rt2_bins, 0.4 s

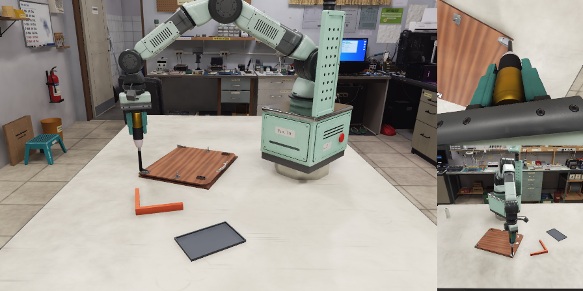R 349 462 171, -1 0 -100, 45 89 0, 34. Camera -596 1012 487, 67 -66 -33, -70 -72 1

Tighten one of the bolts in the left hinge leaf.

0 138 99 148 128 128 128 254
